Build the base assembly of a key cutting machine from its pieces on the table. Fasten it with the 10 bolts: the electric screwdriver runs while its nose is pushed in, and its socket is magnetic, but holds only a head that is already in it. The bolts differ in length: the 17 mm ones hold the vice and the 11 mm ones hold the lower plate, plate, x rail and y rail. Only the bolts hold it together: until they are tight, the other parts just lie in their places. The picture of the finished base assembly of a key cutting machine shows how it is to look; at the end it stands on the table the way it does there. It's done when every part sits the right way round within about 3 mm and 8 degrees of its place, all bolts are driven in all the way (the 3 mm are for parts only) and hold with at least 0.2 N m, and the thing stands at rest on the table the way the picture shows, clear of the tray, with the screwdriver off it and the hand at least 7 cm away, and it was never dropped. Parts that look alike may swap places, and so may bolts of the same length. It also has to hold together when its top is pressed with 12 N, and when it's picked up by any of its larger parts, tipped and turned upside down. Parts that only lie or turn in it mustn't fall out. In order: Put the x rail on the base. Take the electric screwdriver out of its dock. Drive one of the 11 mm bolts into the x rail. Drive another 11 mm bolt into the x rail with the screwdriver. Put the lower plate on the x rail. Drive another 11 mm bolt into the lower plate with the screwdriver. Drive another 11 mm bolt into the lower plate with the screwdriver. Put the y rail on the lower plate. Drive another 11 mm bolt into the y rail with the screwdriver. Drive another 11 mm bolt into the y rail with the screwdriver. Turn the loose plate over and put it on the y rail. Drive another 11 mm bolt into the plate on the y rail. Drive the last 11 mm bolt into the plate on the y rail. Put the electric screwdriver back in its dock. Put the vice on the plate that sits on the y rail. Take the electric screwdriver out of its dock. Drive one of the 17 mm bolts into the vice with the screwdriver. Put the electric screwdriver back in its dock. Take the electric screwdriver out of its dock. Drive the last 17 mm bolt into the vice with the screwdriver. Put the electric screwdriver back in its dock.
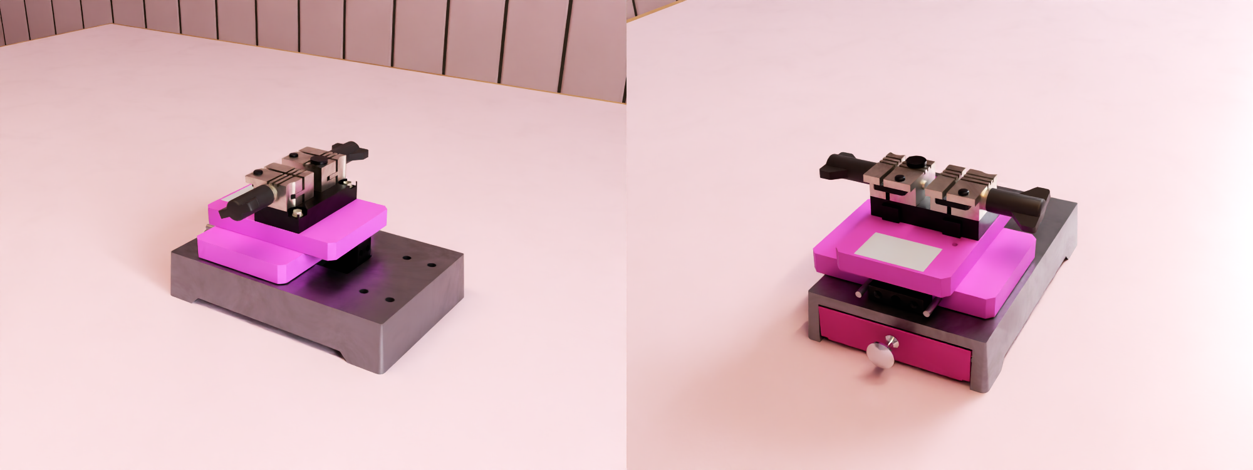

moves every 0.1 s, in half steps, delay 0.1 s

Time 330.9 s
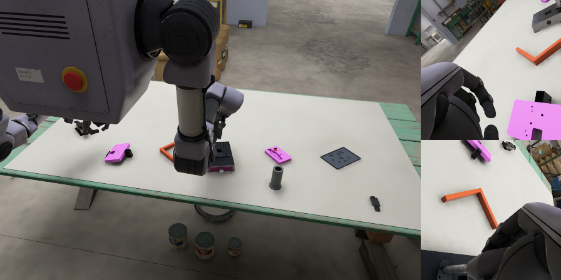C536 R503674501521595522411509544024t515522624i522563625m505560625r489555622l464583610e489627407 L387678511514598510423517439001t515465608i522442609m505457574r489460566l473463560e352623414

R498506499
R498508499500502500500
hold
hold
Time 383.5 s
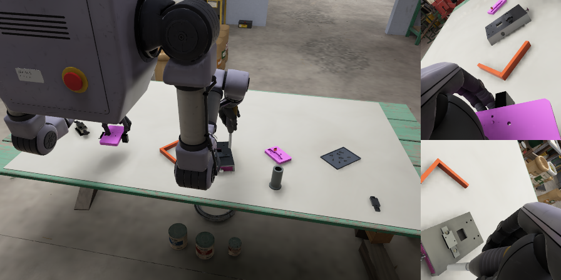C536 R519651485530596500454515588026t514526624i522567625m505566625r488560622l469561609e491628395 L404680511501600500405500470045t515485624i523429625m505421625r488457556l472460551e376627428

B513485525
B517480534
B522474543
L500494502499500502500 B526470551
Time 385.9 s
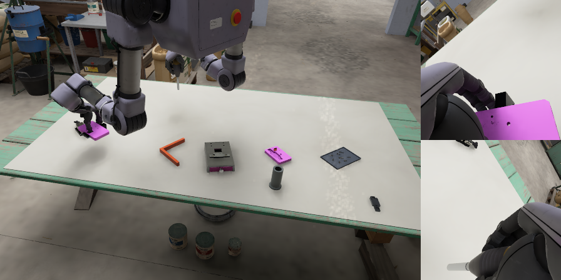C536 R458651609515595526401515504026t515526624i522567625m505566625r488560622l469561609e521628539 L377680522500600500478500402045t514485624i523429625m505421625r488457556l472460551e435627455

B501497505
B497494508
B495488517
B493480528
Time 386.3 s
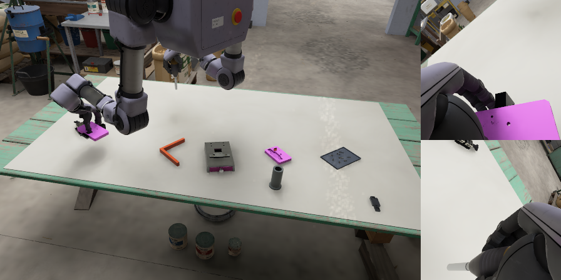C536 R456651609514596526401515501026t515526624i522567625m505566625r488560622l469561609e521628542 L378680520500600500481500402045t514485624i523429625m505421625r488457556l472460551e437627456

B490474536
B488468544
B487462552
Lt505457485 B486458558
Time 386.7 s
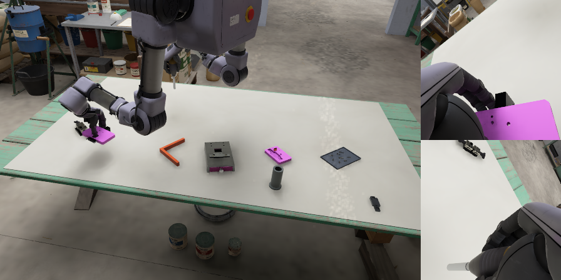C536 R453651610511595527402515489026t515526624i522567625m505566625r488560622l469561609e525628550 L386680513501600500493500400045t514485624i523429625m505421625r488457556l472460551e451627456

B484454565
B483450570
B482445576
Lt506457485 B482443579
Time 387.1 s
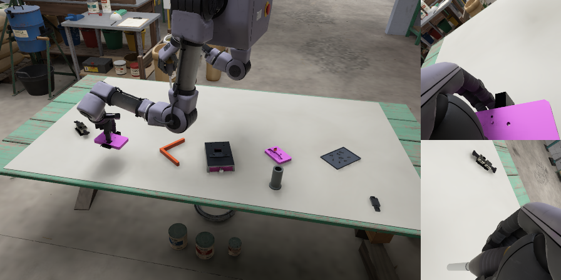C536 R448651612506595529406515470026t515526624i522567625m505566625r488560622l469561609e530628567 L402679503500600500513500401045t514485624i523429625m505421625r488457556l472460551e476627460

B481443580
B481441582
B481440583
B481443579
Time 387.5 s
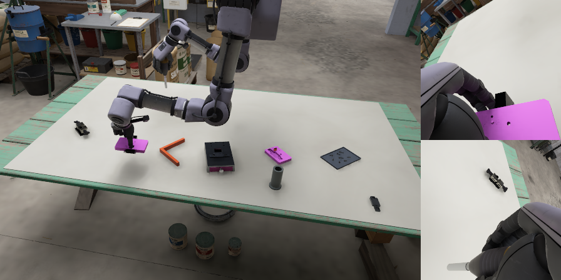C536 R442651613499595530416515448026t515526624i522567625m505566625r488560622l469561609e532628588 L424680496501600500537500407045t515485624i523429625m505421625r488457556l472460551e505627472

Lm500518496 B482444578
B482446575
B483448572
B484453566
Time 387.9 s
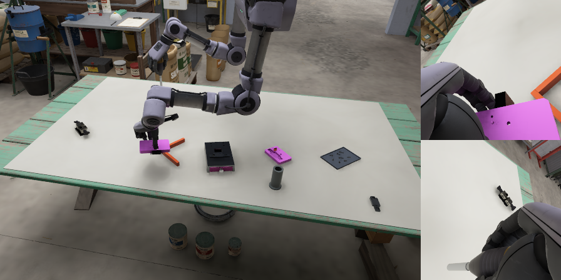C536 R436651612492595529430515430026t515526624i522567625m505566625r488560622l469561609e530628609 L445680494500600500557500418045t515485624i523429626m505421625r488457556l472460551e531627490

Li498523493m500518495 B485457560
B487463553
B489469544
B490474537
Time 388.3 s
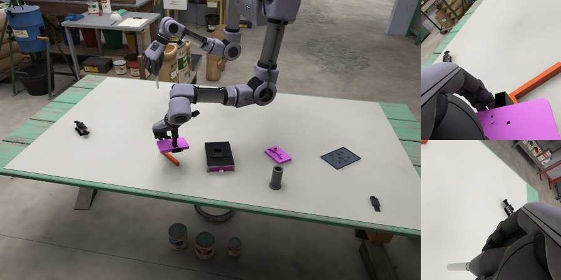C536 R432651611487595527443515419026t515526624i522567625m505566625r488560622l469561609e524628625 L461680496500600500571500429045t515485624i523428626m505421626r488457556l472460551e547627507

Lt504458485 B492480528
B495486519
Rt504537485 B498493510
hold
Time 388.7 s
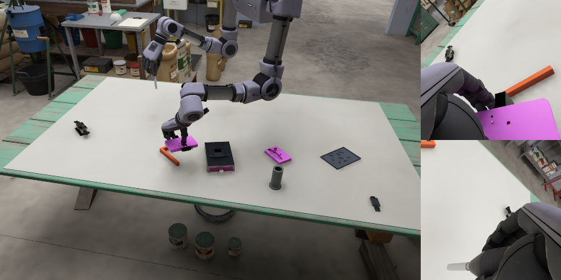C536 R430651610485595526450515415026t515526624i522567625m505566625r488560622l469561609e520628632 L468680498500600500576500435045t515485624i523428626m505421626r488457556l472460551e553627517

hold
Rt505537485
hold
hold
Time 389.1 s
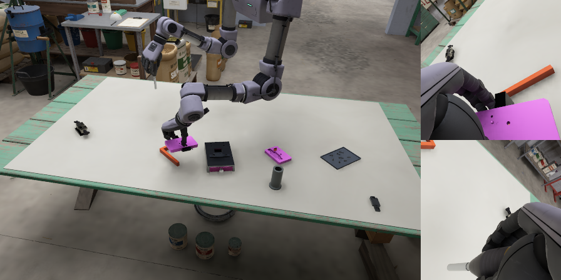C536 R429651609485595525450515415026t514526624i522567625m505566625r488560622l469561609e520628633 L468680497501600500576500435045t515484624i523428626m505421626r488457556l472460551e554627518

hold
hold
hold
Rt506537485
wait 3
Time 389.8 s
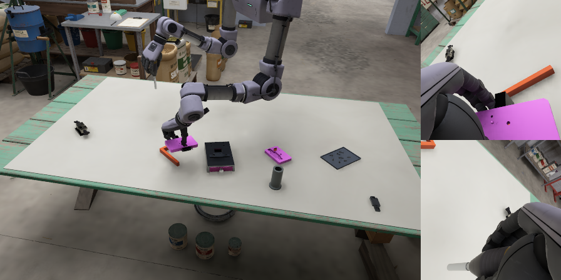C536 R429651609485595525450515415026t515526624i522567625m505566625r488560622l469561609e520628633 L468680497501600500576500435045t515484624i523428626m505421626r488457556l472460551e554627518

hold
L500494500
L510496500500502498500
L523496501500506498500
L542498503501512498500
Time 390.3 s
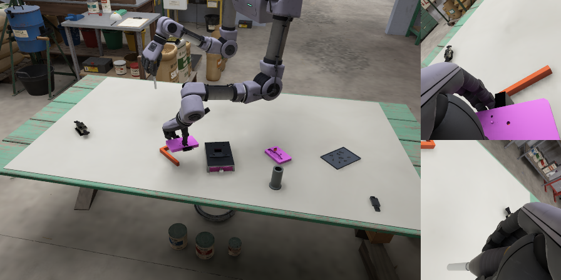C536 R429651609485595525450515415026t515526624i522567625m505566625r488560622l469561609e520628633 L469680498501600500575499434045t515484624i523428626m505421626r488457556l472460551e554627518

L559498507501518498500
L578500511501522496500
L587498513503524495500
L588502515503526495500
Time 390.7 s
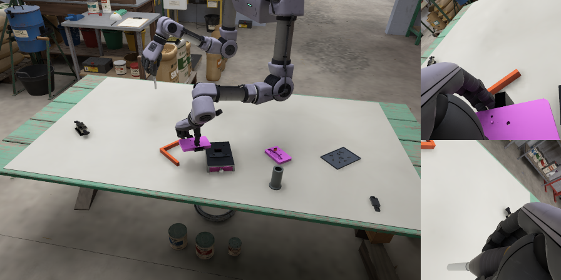C536 R429651609485596525450515415026t515526624i522567625m505566625r488560622l469561609e520628633 L484680500503600501565499424045t515484624i523428626m505421626r488457556l472460551e565627516

L585506511503524495500
Rt505537485 L574510510503522495500
L561516504503518495500
L538520504501512498500
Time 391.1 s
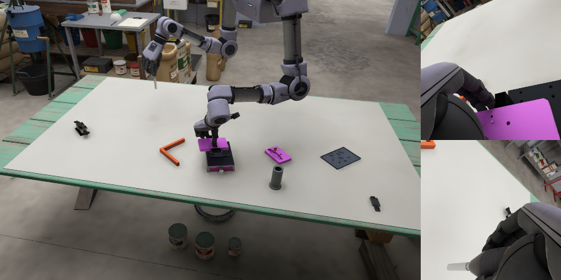C536 R430651609485596525450515415026t515526624i522567625m505566625r488560622l469561609e520628633 L501683502506600502551499414045t515484624i523428626m505421626r488457556l472460551e579625513

L523522501501506498500
L509516502
L502510500500502498500
L498502499
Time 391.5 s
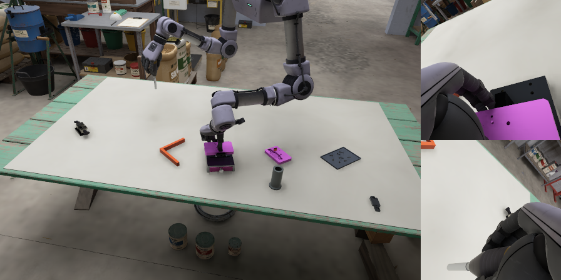C536 R429651609485596525450515415026t515526624i522567625m505566625r488560622l469561609e520628633 L506688503507600503547499412045t515484624i523428626m505421626r488457556l472460551e582624512

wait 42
Lm500519494
hold
hold
Li498523493
hold
hold
hold
hold
hold
hold
hold
hold
hold
hold
Lt505458485
hold
hold
hold
hold
hold
hold
hold
hold
hold
hold
hold
hold
hold
hold
hold
L498498499
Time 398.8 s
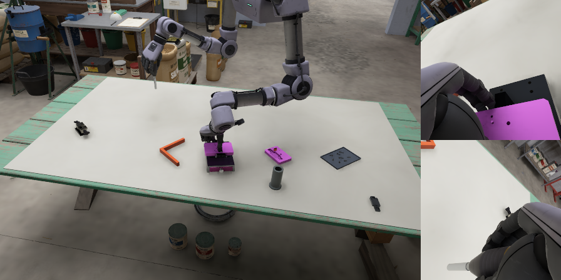C536 R429651609485595525450515415026t515526624i522567625m505566625r488560622l469561609e520628633 L506688503507600503546499411045t515484624i523428626m505421625r488457556l472460551e581625513

L498500499
L498502499502500500500
L500504498
L500504498501500498500
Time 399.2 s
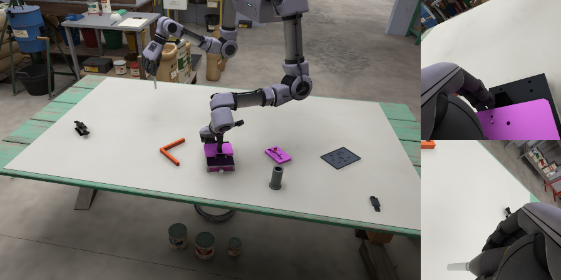C536 R429651609485595525450515415026t515526624i522567625m505566625r488560622l469561609e520628633 L506690503507600504546500411045t515484624i523428626m505421625r488457556l472460551e581625513

L500502498
hold
hold
hold
hold
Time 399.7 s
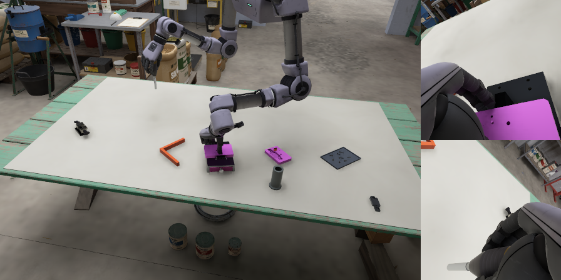C536 R429651609485595525450515415026t515526624i522567625m505566625r488560622l469561609e520628633 L506691502508600504546500411045t515484624i523428626m505421625r488457556l472460551e580625512

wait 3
L498496500
L498498500
L498502499
L497504497
L498504499
L498504500
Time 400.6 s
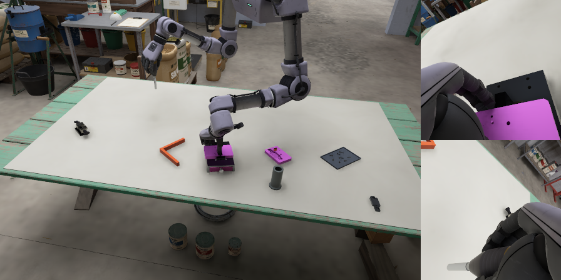C536 R429651609485595525450515415026t515526624i522567625m505566625r488560622l469561609e520628633 L506692502508600504546500411045t515484624i523428626m505421625r488457556l472460551e579625512

L498504500
L500504498
L500504498
L500504500
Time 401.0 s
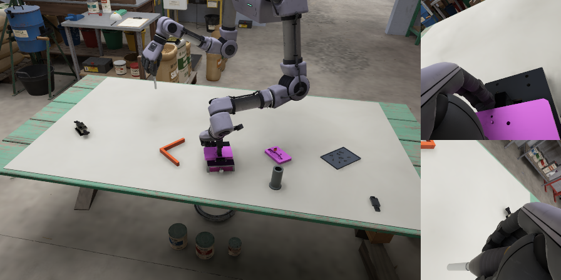C536 R429651609485595525450515415026t515526624i522567625m505566625r488560622l469561609e520628633 L506694502508600504546500411045t515484624i523428626m505421625r488457556l472460551e578625513

L498504500
L498504500
L498504499
L498494500
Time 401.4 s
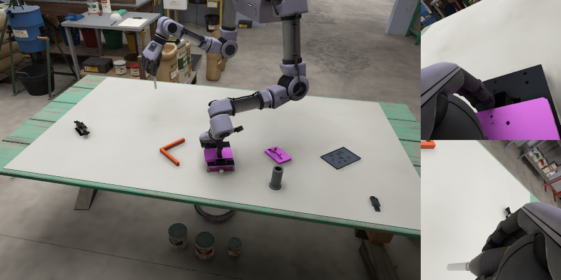C536 R429651609485595525450515415026t515526624i522567625m505566625r488560622l469561609e520628633 L506696502508600504546500411045t515484624i523428626m505421625r488457556l472460551e578625513

L500492500
L498494499i498522493
hold
hold
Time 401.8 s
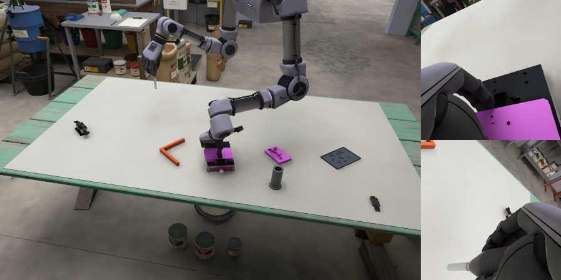C536 R429651609485596525450515415026t515526624i522567625m505566625r488560622l469561609e520628633 L506696502508600504546500411045t515484624i523428626m505421625r488457556l472460551e578625513

hold
hold
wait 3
L500496498500502500500
L501498498
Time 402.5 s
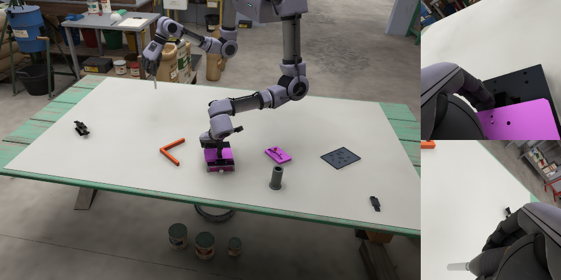C536 R429651609485595525450515415026t515526624i522567625m505566625r488560622l469561609e520628633 L506696502508600504546500411045t515484624i523428626m505421625r488457556l472460551e578625513

L500498498500498500500
L500498500500494500500
L500498502498498500500
L499498502498504500500
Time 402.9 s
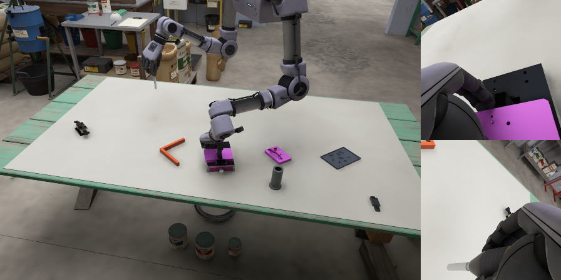C536 R429651609485596525450515415026t515526624i522567625m505566625r488560622l469561609e520628633 L506696502508600505548500412044t515484624i523428626m505421625r488457556l472460551e578625513

L498500500500508500500
L496498499500508500500
L496498499
L498498499500496498500
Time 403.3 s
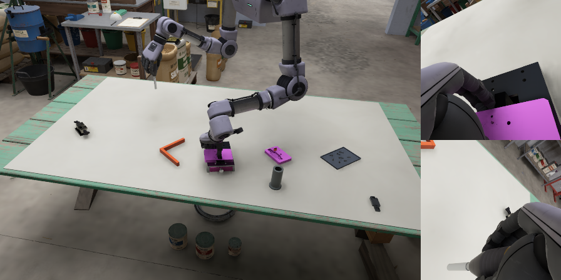C536 R429651609485595525450515415026t515526624i522567625m505566625r488560622l469561609e520628633 L506697502508600504543500410044t516484624i523428626m505422625r488457556l472460551e577626513

L497498497500492498500
L499498496498490500500
L500498498498496500500
L498496500500504498500t504458485
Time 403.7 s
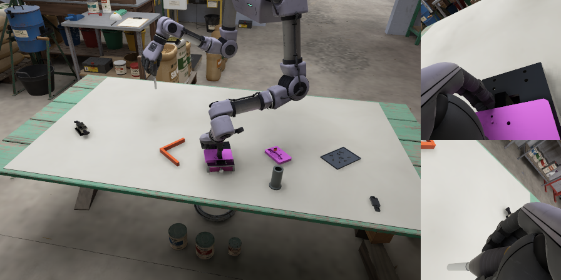C536 R430651609485596525450515415026t515526624i522567625m505566625r488560622l469561609e520628633 L506697502507600504548501412044t515484624i523428626m505421625r488457556l472460551e578625513

L498496500500508498500
L498498500498508500500
hold
L498498499500496498500
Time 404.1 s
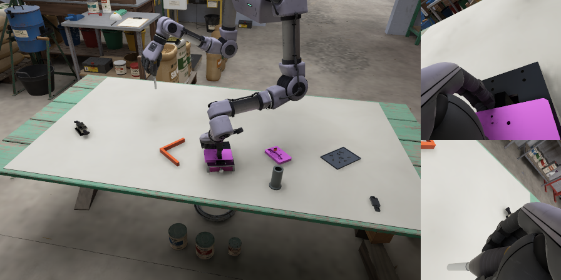C536 R429651609485595525450515415026t515526624i522567625m505566625r488560622l469561609e520628633 L506697502507600504543500410044t516484624i523428626m505421625r488457556l472460551e577626513

hold
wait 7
L498502499t503464489i499519495m499516496
Lt501484498i500508499m500507499
Lt500501500i500499500m500500501
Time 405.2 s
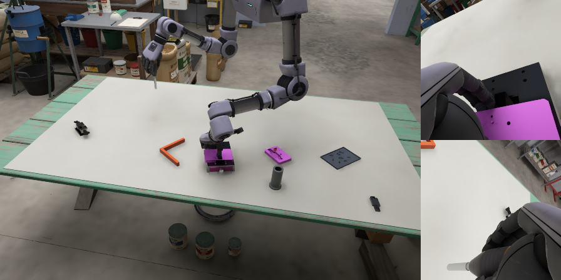C536 R429651609485596525450515415026t515526624i522567625m505566625r488560622l469561609e520628633 L506697502508600505545501411044t515484624i523429626m505421625r488457556l472460551e577625513

Lm500499501
Li500499500
Lt499499500i500499500m500498501
Lt499501500i500498500m500497501
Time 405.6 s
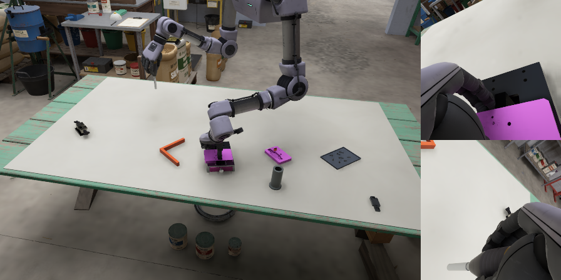C536 R429651609485596525450515415026t515526624i522567625m505566625r488560622l469561609e520628633 L506697502508600505545501411049t516487624i523427626m505421625r488457556l472460551e577625513

Lt499505499i501493499m500492500r500501502l500501502
L500502500t499507499i501487499m500487500r500501505l500501504
Rt504538485i498472489m500487496r500499500 Li501487499m500485500r500501505l500501504
Rr500497500l500498500 Lt499503500i501494500m500488500r500501505l500501505
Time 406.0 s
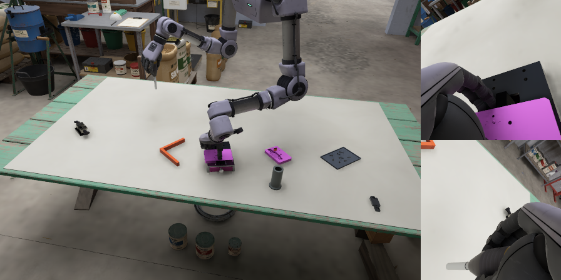C536 R429651609485596525450515415023t515527624i522566625m505565624r488560622l469561609e520628633 L506697502508600504545500411063t516492624i524417625m505412624r488458559l473461553e577626513

L500502502500500500500m500491500r500501505l500501504
Rt505538484 Lt499499501i500502501m500495501r500501504l500501504
L500500500t500498501m500498501r500501503
L500496500t500497501i500501500m500500501
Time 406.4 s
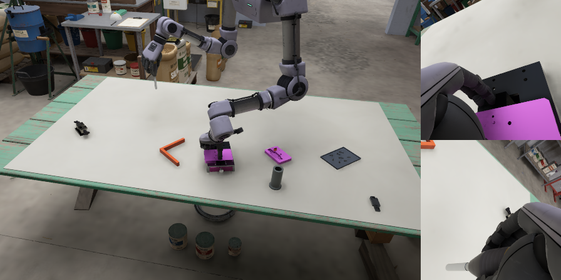C536 R429651609485596525450515415023t514527624i522565626m505564625r488558622l469559609e520628633 L506697502508600504545500411070t515494624i524414626m505403625r489459565l473462558e577626513

Rt506539483 L500492502m500501501
L500484502t500498500m500505500
L500474500m500507500
L500466498m500506500
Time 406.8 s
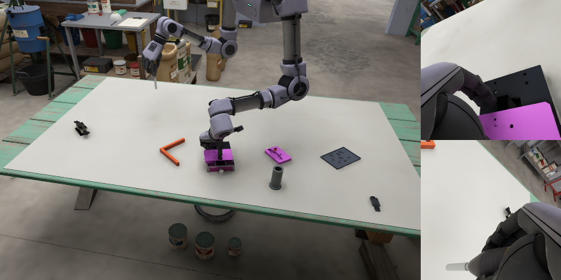C536 R429651609485596525450515415023t514527624i522565626m505564625r488558622l469559609e520628633 L506694502508600504545500411066t515491625i524415625m505406626r489460566l473462559e578625513

L500462498m500505500
L498464500t500501500m500504500
L498472500
L498482500m500503500
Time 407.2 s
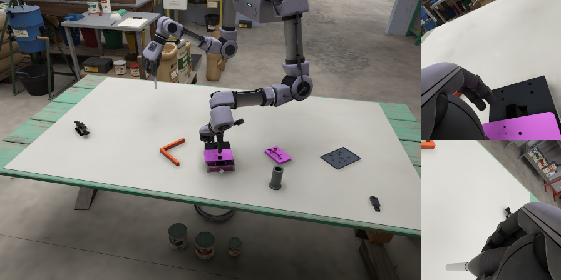C536 R429651609485596525450515415023t514527624i522565626m505564625r488558622l469559609e520628633 L506686502508600504545500411063t515491625i524415625m505412625r489460566l473462559e581624511

L500490500
hold
hold
Rt507539483
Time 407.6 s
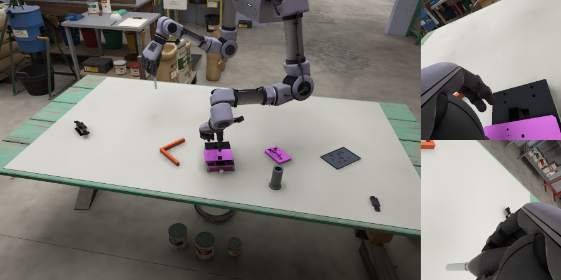C536 R429651609485596525450515415023t514527624i522565626m505564625r488558622l469559609e520628633 L506685502508600504545500411062t515492625i524415625m505414626r489460566l473462559e581624511

Rm499488494
hold
hold
Rt505538484
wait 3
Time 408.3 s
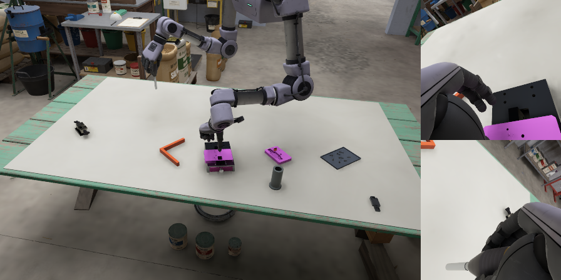C536 R429651609485596525450515415023t515527624i522565626m505564625r488558622l469559609e520628633 L506685502508600504545500411062t515492625i524415625m505414626r489460566l473462559e581624511

hold
hold
hold
hold
hold
hold
hold
hold
hold
hold
hold
Rm499488495
hold
hold
hold
hold
hold
hold
hold
hold
hold
hold
hold
hold
hold
hold
Ri498473488
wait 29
Rt504538483
hold
hold
Rt506538484m499488495
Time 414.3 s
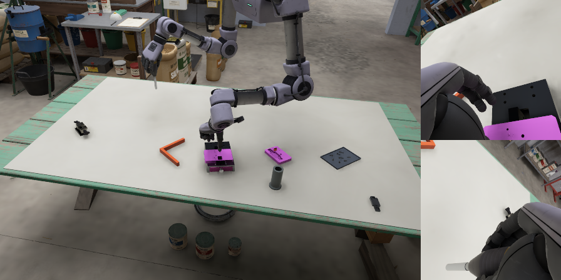C536 R429651609485596525450515415023t514527624i522565625m505564625r488558622l469559609e520628633 L506685502508600504545500411062t515492625i524415625m505414626r489460566l473462559e581624511

Rm499488495
Rm499488495
Rm499488495
Rm499488495
Rm499488495
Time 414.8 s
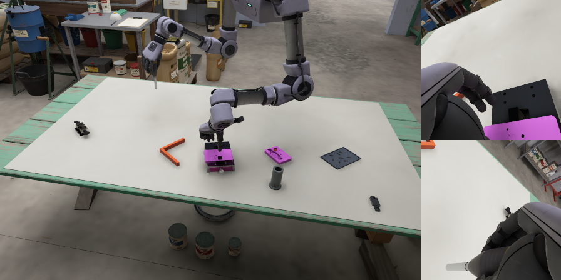C536 R429651609485596525450515415023t514527624i522565625m505564625r488558622l469559609e520628633 L506685502508600504545500411062t515492625i524415625m505414626r489460566l473462559e581624511

Rm499488495
Rm499488495
Rm499488495
Rm499488495
Rm499488495
Rm499488495
Rm499488495
Rt507539483m499488495
Rm499488495
Rm499488495
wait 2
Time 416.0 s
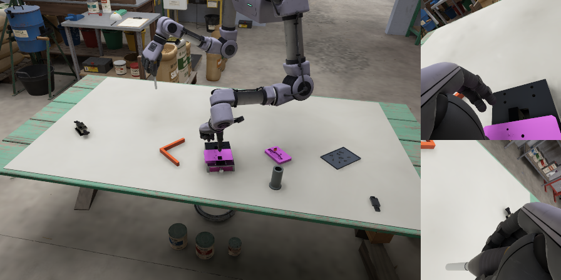C536 R429651609485596525450515415023t515527624i522565625m505564625r488558622l469559609e520628633 L506685502508600504545500411062t515492625i524415625m505414626r489460566l473462559e581624511

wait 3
Rt505539483
hold
hold
Rm499488495
Rm499488495
Rm499488495
Rm499488495
Rm499488495
Rm499488495
Rm499488495
Rm499488495
Rm499488495
Rm499488495
Rm499488495
Rm499488495
Rm499488495
Rm499488495
Rm499488495
Rt506539483m499488495
Rm499488495
Rm499488495
Rm499488495
Rm499488495
Rm499488495
Rm499488495
Rm499488495
Rm499488495
Rm499488495
Rm499488495
Rm499488495
Rm499488495
Rm499488495
Rm499488495
Rm499488495
Rm499488495
Rm499488495
Rm499488495
Rm499488495
Rm499488495
Rm499488495
Rt507539483m499488495
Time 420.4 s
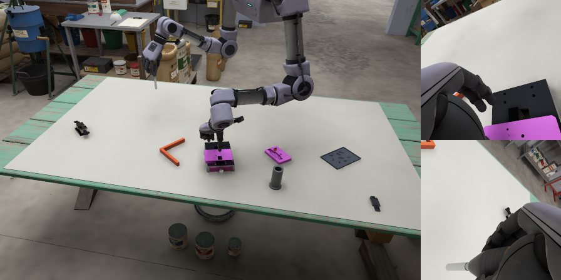C536 R429651609485596525450515415023t515527624i522565625m505564625r488558622l469559609e520628633 L506685502508600504545500411062t515492625i524415625m505414626r489460566l473462559e581624511

Rm499488495
Rm499488495
Rt505539483m499489495
Ri498473489
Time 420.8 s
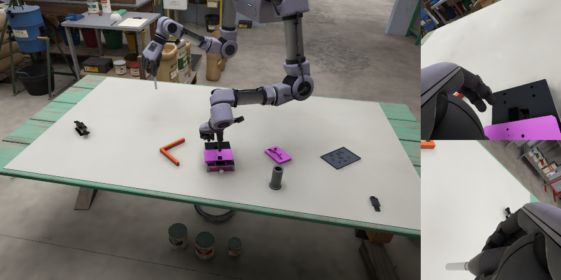C536 R429651609485596525450515415023t516527624i522566625m505564625r488558622l469559609e520628633 L506685502508600504545500411062t515492625i524415625m505414626r489460566l473462559e581624511

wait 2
Rm499488495
Rm499488495
Rm499488495
Rm499488495
Rm499488495 B500500501
Rm499488495 B500499506
Rm499488495 B501498515
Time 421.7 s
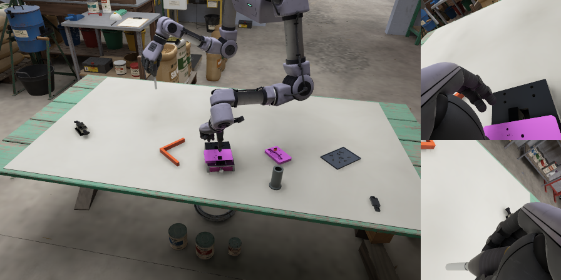C536 R429651609485596525450515415023t515527624i522566626m505564625r488557622l469559609e520628633 L506685502508600504545500411062t515492625i524415625m505414626r489460566l473462559e581624511

Rm499488495 B503496526
Rm499488495 B504495537
Rm499488495 B504494547
B505493555
